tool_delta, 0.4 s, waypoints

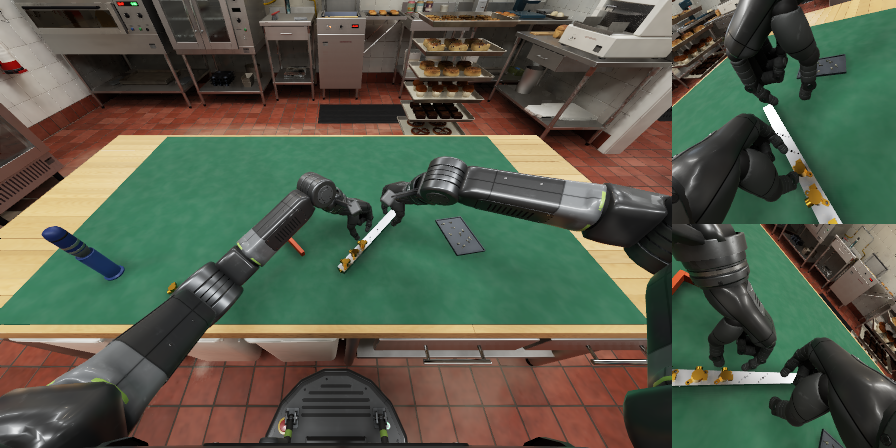R 149 461 425, 0 100 0, -35 0 94, 18, tips 14 24 124, 15 70 125, 6 44 74, -10 40 66, -21 39 59. L 77 521 416, 19 96 -20, -73 0 -69, 16, tips 15 -25 124, 15 -69 125, 7 -43 74, -10 -40 66, -21 -39 59. Base. Head 0 46. Camera 592, 0 76 65, 100 0 0

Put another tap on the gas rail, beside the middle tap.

R500500500500500500501t500500500i500500500m500500500r500501500l500500500 L436629480514504464499t500501500i500500500m500500500r500499500l500500499
